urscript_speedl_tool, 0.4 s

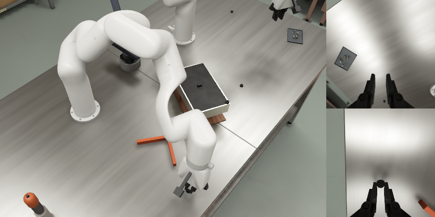R 101 1023 464, -7 99 -10, -80 0 60, 14. L 539 866 1242, 0 100 0, -94 0 -35, 23. Camera 1065, 0 79 62, 100 0 0

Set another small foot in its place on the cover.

speedl(in_tool([-0.082, 0.055, -0.108, -0.02, -0.68, -0.17]), a=5) # right
rq_move(231) # right
speedl(in_tool([0.000, 0.000, 0.000, 0.00, 0.00, 0.00]), a=5) # left
rq_move(190) # left
